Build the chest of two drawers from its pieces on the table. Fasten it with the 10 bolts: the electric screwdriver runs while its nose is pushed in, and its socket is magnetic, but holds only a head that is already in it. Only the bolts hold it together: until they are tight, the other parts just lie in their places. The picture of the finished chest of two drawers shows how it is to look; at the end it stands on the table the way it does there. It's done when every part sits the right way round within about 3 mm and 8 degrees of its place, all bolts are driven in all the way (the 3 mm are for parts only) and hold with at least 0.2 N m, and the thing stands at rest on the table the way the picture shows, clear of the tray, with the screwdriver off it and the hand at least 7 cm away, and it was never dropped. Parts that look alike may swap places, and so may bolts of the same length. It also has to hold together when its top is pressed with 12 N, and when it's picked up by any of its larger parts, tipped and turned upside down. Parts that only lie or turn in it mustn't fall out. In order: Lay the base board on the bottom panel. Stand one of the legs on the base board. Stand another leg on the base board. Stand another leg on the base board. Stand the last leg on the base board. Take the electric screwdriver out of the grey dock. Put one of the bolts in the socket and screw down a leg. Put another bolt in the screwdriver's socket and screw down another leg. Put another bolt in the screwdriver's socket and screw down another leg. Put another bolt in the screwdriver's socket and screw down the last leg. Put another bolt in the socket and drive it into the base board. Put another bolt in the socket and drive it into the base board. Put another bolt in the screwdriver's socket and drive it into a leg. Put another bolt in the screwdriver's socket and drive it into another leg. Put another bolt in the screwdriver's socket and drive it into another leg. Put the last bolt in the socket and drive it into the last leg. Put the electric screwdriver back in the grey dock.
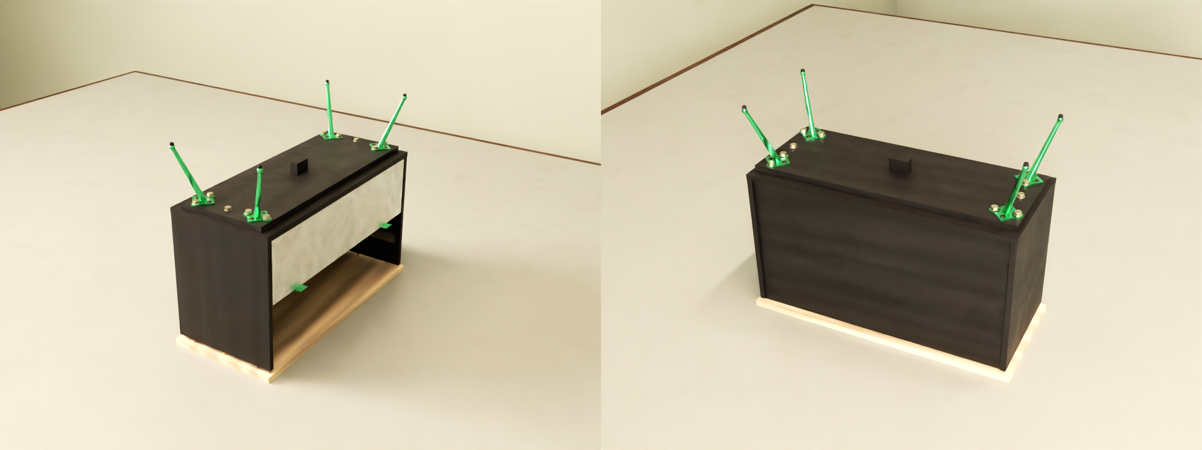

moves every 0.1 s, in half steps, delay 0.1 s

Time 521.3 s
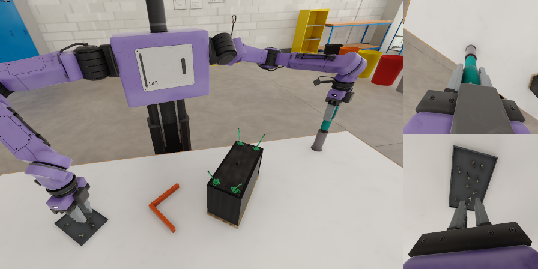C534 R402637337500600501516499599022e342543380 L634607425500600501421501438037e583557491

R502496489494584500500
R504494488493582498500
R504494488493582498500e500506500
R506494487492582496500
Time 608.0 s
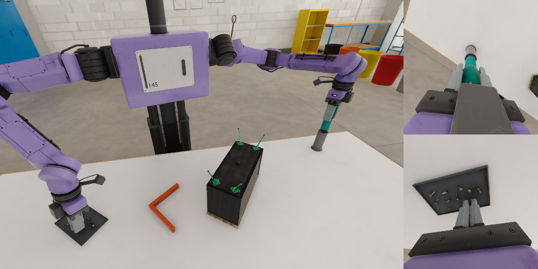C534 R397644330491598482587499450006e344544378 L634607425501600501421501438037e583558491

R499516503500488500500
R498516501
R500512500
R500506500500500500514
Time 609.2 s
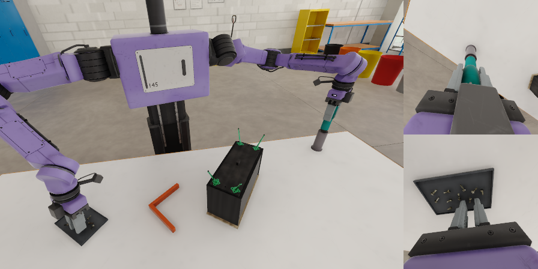C534 R397645331493598484589499454019e343544379 L634607425501600501421501438037e583558491

R494484494517534489500
R494490496514530493500
R495494498511518494500
hold
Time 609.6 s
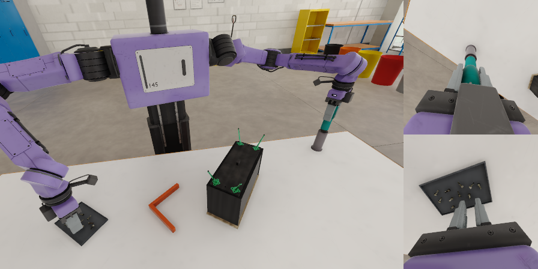C534 R396642330496600493580499439022e343543380 L634607425501600501421501438037e583558491

hold
hold
hold
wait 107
R500500500500500500490
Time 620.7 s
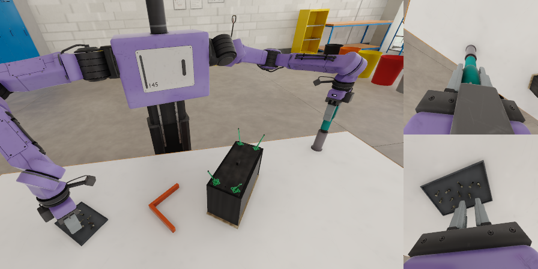C534 R396642330497600495578499438022e343543380 L634607425500600501421501438037e583558491

R500506500
R501514502500500500495
R501524502
R500528500
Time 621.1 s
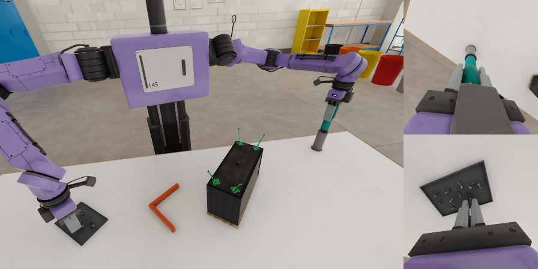C534 R396643330497600495578499438008e343543379 L634607425500600501421501438037e583558491

R500526500
R497522499
R497516499
hold
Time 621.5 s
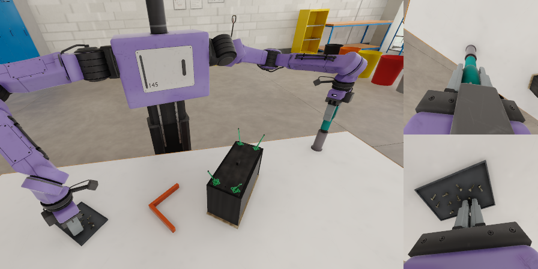C534 R396647330497600495578499438008e344543377 L634607425500600501421501438037e583558491

hold
hold
R500500500498500501491
hold
hold
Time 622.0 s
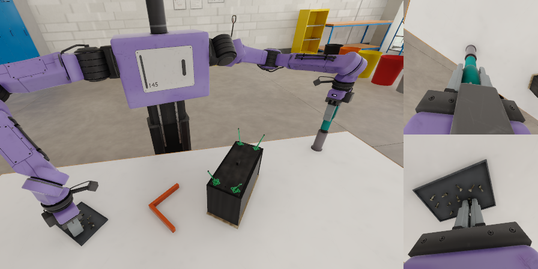C534 R395648330497600495578499438007e345544377 L634607425500600501421501438037e583558491

hold
hold
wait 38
R500498500 L500496500
R500480500 L500476500
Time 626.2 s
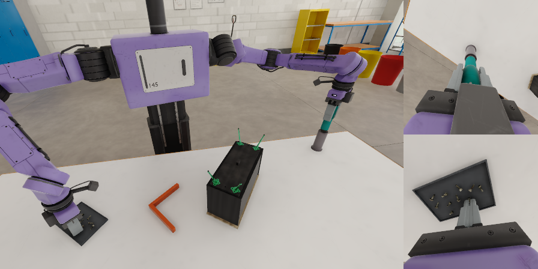C534 R395648330497600494578499438002e345544377 L634607425500600501421501438037e583558491

R506460500504500499500 L501452502
R528442507512502491500 L500426500
R554434515523502481500 L498410501
R587432522534502471500e513492483 L499406498
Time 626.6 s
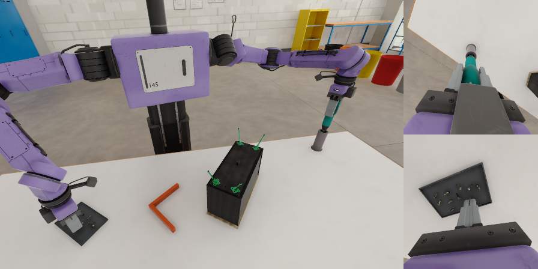C534 R398642330499600497578499437002e343543378 L634600425500600501421501438037e584557491

R612432528542502464500 L499404498
R626432531547502460500 L502402499
R630430532550502456500 L499400498
R632430531550502456500e545494448 L487400494499500498500
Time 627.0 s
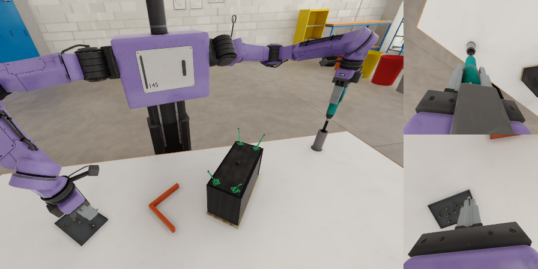C534 R414631334517597518577499436002e346541375 L634585425500600501421501438037e585553489

R634428530551504454500 L469404484497498497500
R634428530551504454500 L437424467494498496500
R632426529551504454500 L408446450491496493500
R631428527550504455500e555516453 L385462439489496493500
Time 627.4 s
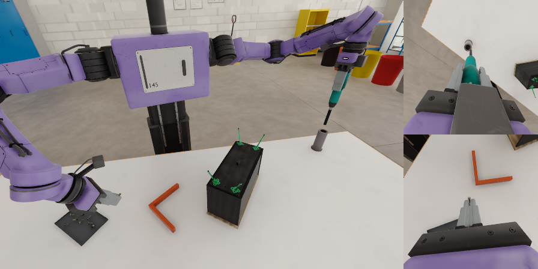C534 R435620339539582542575498434002e353540366 L629572422502600499422501438037e586549488

R630428525550504456500 L373470435488496491500
R628426526550504456500 L370472434489498493500
R627424527552504456500 L369474432488498496500
R619426523548504457500e558538466 L370474434488498496500
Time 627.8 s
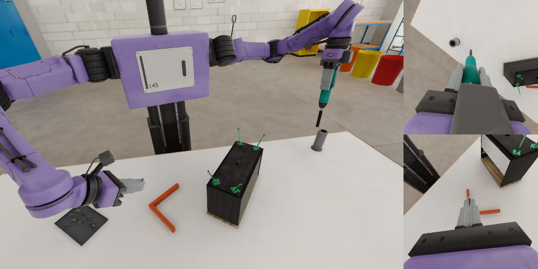C534 R455608343555558560574499433002e362542359 L610567412507600493423501436037e586549489

R609430518545504460500 L368474435489500498500
R590440514538504465500 L366472435489500498500
R572452510530504472500 L367472433491500499500
R545470507521504482500 L365472432492500501500
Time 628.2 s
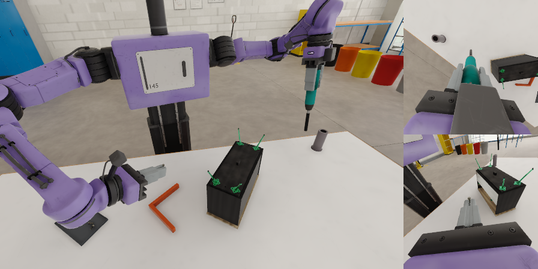C534 R471597346565530570573499432002e371548354 L590564402509599487423499436037e588546486

L365474432492502501500
R509494501 L363474432492502503500e518434421
Re503504501 L363472432
L363472432495502504500
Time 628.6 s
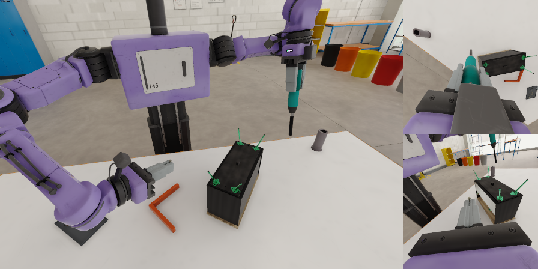C534 R475595346568521570572500431002e375550352 L569560391509598484423496436037e592538475

L365474432
L363474432498502505500
L364474434499502504500
L363474432499504504500
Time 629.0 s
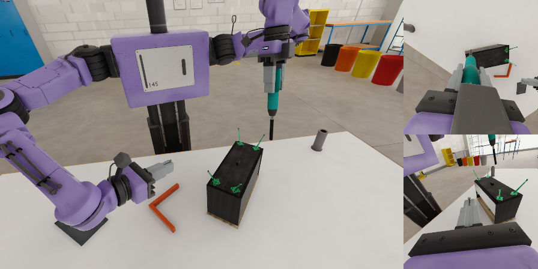C534 R476595346568521570572500430002e375550353 L548556381507598483423494437037e592526459

L365472432500504506500
L366472429502504506500e441430377
L368472428504502505500
L367474431506502504500
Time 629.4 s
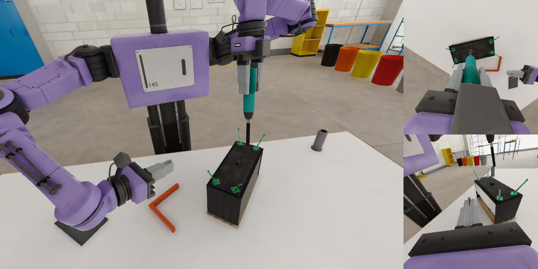C534 R475595347568521570572500430002e375551353 L528552370504599484422493438037e586513440

L366474434508502505500e411448388
L365472438508502505500
L364472441510502505500e395462397
L366472440512500504500
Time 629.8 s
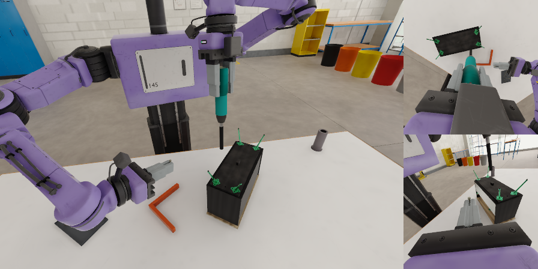C534 R475595346568521570572500430002e375551353 L507548360502599489421495439037e573504422

L365472438514500503500e372474410
L369474439513500502500
L377478442513500502500e367492431
L403494456509500501500
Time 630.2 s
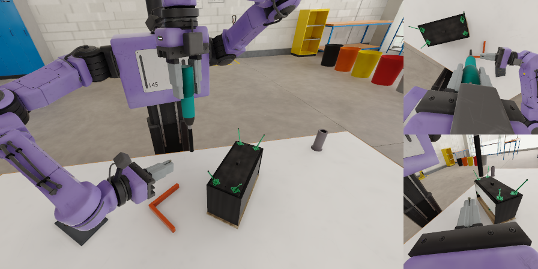C534 R475595346568521570572500431002e375551353 L487544350501600497421499438037e554499407

L432510469
L464516483503500501500
hold
hold
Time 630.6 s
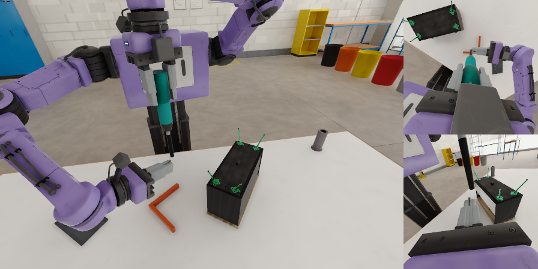C534 R475595346568521570572500430002e375551353 L476546345501600501421501438037e540499401

L498500501
hold
hold
hold
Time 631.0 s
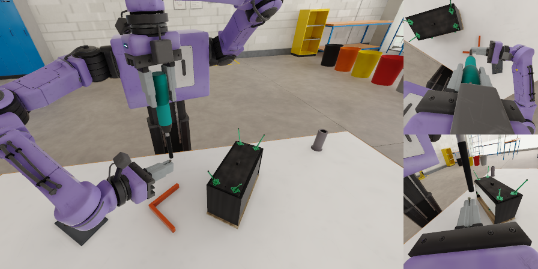C534 R475595346568521570572500430002e375551353 L476546345500600501421501439037e539500400

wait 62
L499498503
L496504506
L491512510
L491518510
L492518507
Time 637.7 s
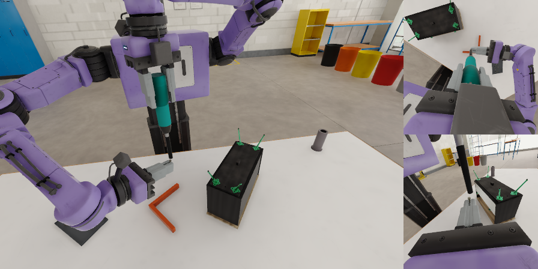C534 R475595346568521570572500430002e375551353 L475547346500600501421501439037e539500400

R500498500 L497512503
L499508503500498500500e505508496
L501504502500494500500
L501500502500492500500
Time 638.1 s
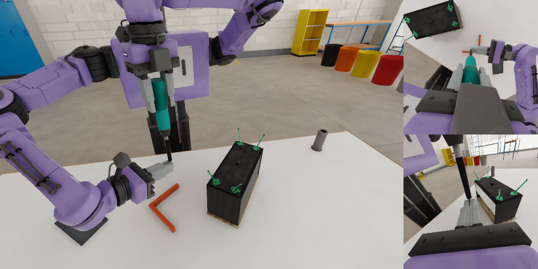C534 R475594346568521570572500430002e375551353 L474550347500600501421501438037e539500400

L501498502500504500500
R500498500 L501500502500520500500
R502500499 L499500503500536500500
L498500501500542500500
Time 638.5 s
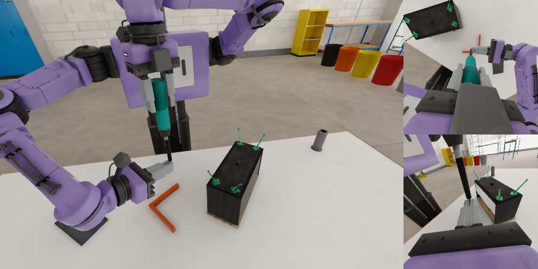C534 R475594346568521570572500430002e375551353 L474550347500600501419501441037e540501399

R500500500 L498500501500544500500e504522488
L498498501503544501500
L498498501501546502500
L499498503501544502500
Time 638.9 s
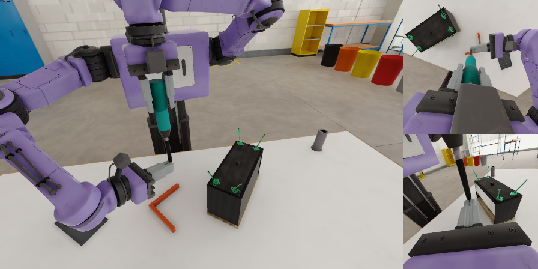C534 R475595346568521570572500431001e375551353 L474550347501600501408501462037e540504398

R499498503 L499498503501542502500
L499496503501536502500e503518490
L500496500503520501500
R500500500 L500498500502504499500
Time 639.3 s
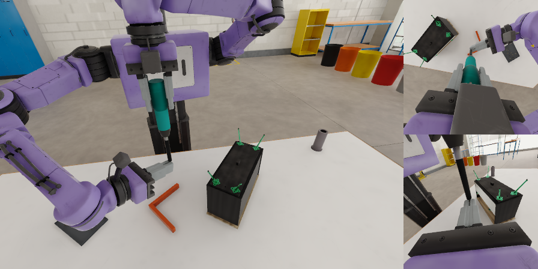C534 R475594346568521570572500430002e374551353 L474550347501600501401501484037e541507396

R502500499
L501498502500496500500
hold
hold
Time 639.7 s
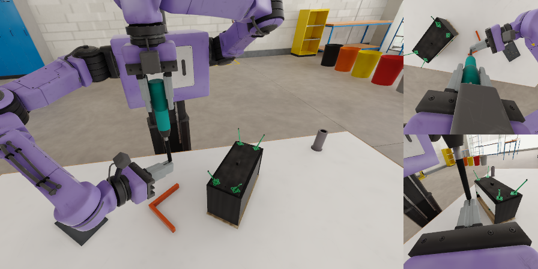C534 R475594346568521570572500431002e375551353 L474550347501600501401501483037e541507396

hold
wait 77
R500500500500500500515
R500500500500500500510
hold
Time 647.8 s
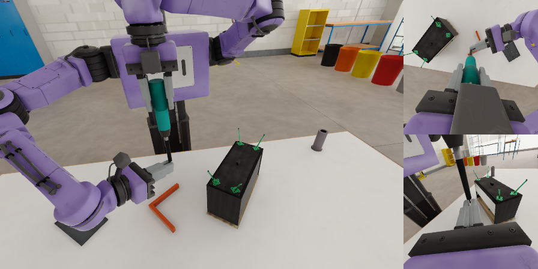C534 R475594346568521570572500430017e375551353 L474550347501600501402501483037e541507396

hold
R497498497
R483494483
R471490472496496499500 L503498503
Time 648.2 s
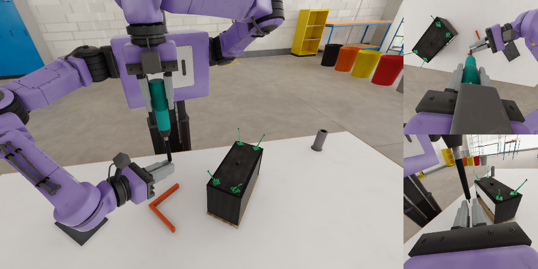C534 R475594346568521570572500431012e375551353 L474550347501600501402501482037e541507396

R475494477483484493500 L521502512
R490498491468472488500 L544504522
R510504509456458484500 L574508535e577506530
R522508520446452481500 L599510545
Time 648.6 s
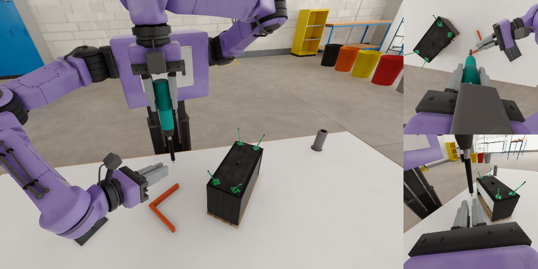C534 R472594343563525574577491437012e376549352 L478551349501600501402501483037e544507397

R528510526444446480500 L613512555500500500500e606516553
R528512524443446478500 L619512559
R527510522443444478500 L622514560e607522574
R525512523445442477500 L624516560
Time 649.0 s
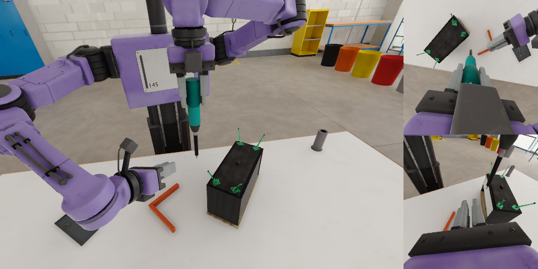C534 R476595347545543579589467468012e384547349 L495553356500600500402500483037e560509405

R527512522447442477500e551490488 L624518562e598532588
R527512522449440476500 L624518562
R527512522451438475500 L624516562499500498500
R526510520453436475500 L623514558e573538603
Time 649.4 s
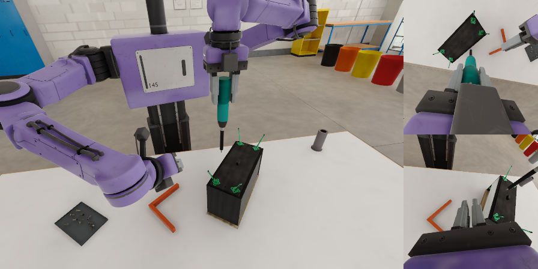C534 R480597350527560575587452508012e392545347 L514556365500600500402500483037e576513418

R526510520455436476500 L621512558
R528508518457436475500e547494496 L618512557
R530508517458434477500 L611516556
R529508515460432476500 L599522551
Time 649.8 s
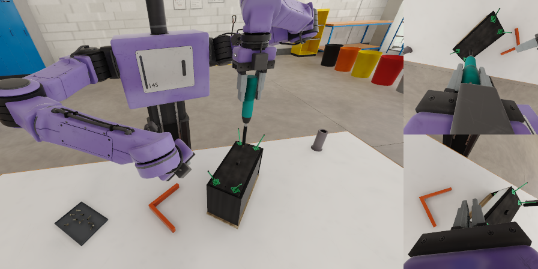C534 R485599354510577563567448553012e401543346 L535559375501600499402501482037e588521438

R527510516460432478500e542498500 L570534536
R527508516462430477500 L542542521
R528508513463430479500 L518534508
R530508513463428479500e539502503 L505518502
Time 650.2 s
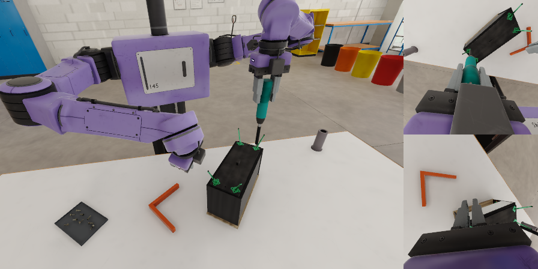C534 R488601356500587549539455580012e406543345 L544564380501600500402501483037e591526447

R530508513463428481500 Le503502503
R531506514465428481500e536508504 L499500503
R531504514466428482500
R533508514466428482500
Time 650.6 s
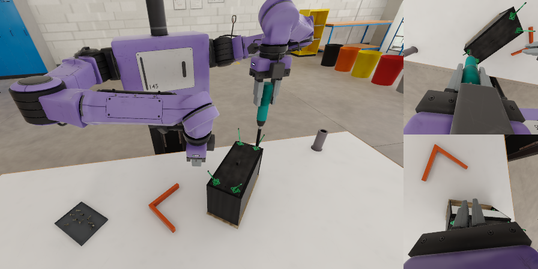C534 R493602358494595530500470595012e412542346 L545565380501600500402501483037e592527447

R534506511465428485500e532514506
R534504513465426485500
R536504512466426487500
R537502514466426487500e528516507
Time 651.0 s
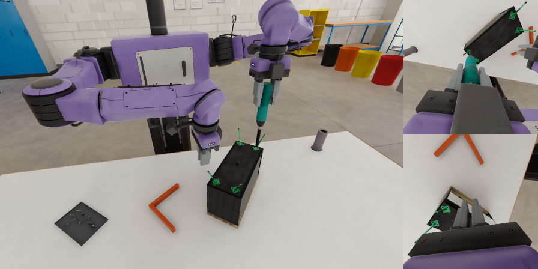C534 R498603359494599510461489591012e417544347 L545566380501600500402501483037e592527447

R537504514464428489500
R538502516464428489500
R538502516463428492500e522520509
R538500516463426492500
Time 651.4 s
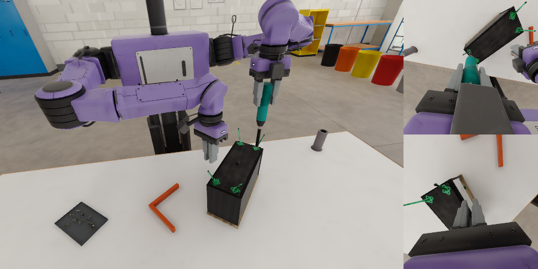C534 R504604362502599487425510565012e423547348 L545566380501600500402501482037e592527447

R537500514461428493500
R540502516459428493500e515522507
R540500516459428493500
R540500517458430496503e513524508
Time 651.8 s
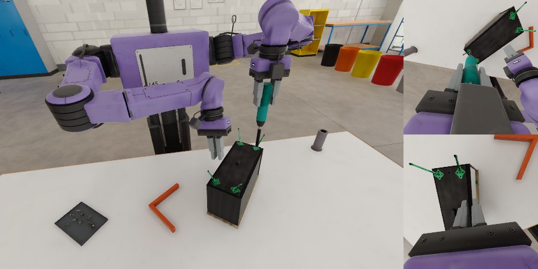C534 R510605363512595471408522533012e425549349 L545566380501600500402501482037e592526447

R540498517456430497500
R541500519454432495495
R543498519454432495500e510512505
R542498521452434496497
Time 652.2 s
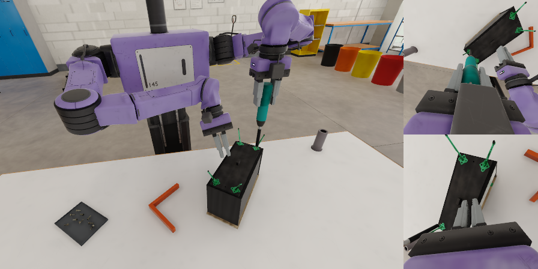C534 R516605366528586457404526491009e427552350 L545566380501600500402501483037e592526447

R542496521450434497500
R542496521447436496500e508496504
R542496521447436496500 Le502502499
R542496523447438496494
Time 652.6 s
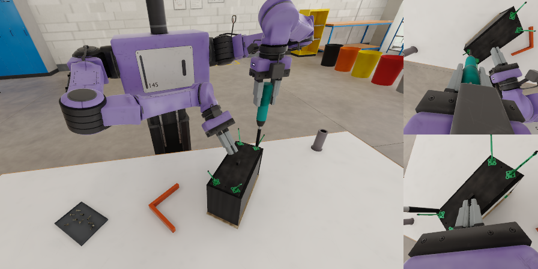C534 R523604368546572449415520451006e429552351 L545566380501600500402501482037e592527447

R540496522452444496500
R537500519456450497500
R530510513467462497500
R523522505478474497500e508500504
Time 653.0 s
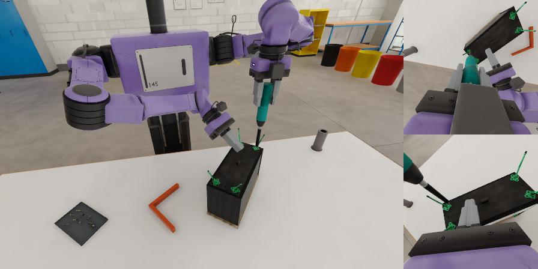C534 R530604371563558448434505425000e431550351 L545566380501600500402501483037e592527447

R516530498
R509532497
R505522496
R502512499
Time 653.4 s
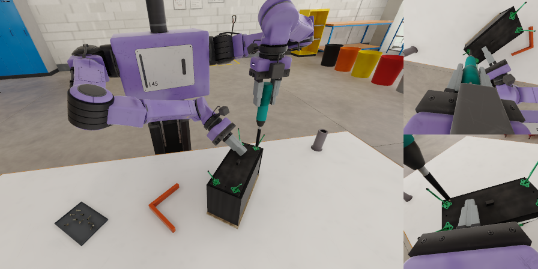C534 R533608371568554450440500420000e432550352 L545566380501600500402501483037e592527447

hold
hold
hold
hold
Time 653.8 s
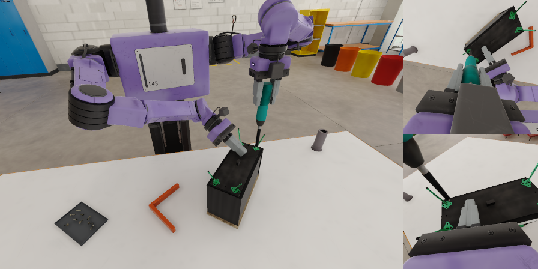C534 R533608371568553449441500420000e432551352 L545566380501600500402501483037e592527447

hold
hold
hold
hold
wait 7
